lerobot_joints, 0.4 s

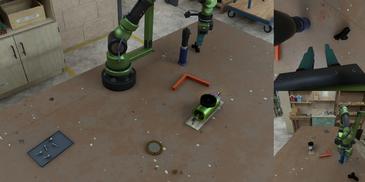R joints -55 30 23 93 -28 70 19, 129 431 120, -7 1 -100, -64 77 6, 33. Camera 884 -635 871, -58 49 -65, 65 76 0
{"j1.pos": -54.5, "j2.pos": 30.2, "j3.pos": 22.9, "j4.pos": 92.7, "j5.pos": -27.6, "j6.pos": 70.3, "j7.pos": 19.1, "grip.pos": 35}

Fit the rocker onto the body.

{"j1.pos": -55.1, "j2.pos": 42.6, "j3.pos": 37.7, "j4.pos": 83.6, "j5.pos": -41.7, "j6.pos": 71.5, "j7.pos": 10.2, "grip.pos": 35}
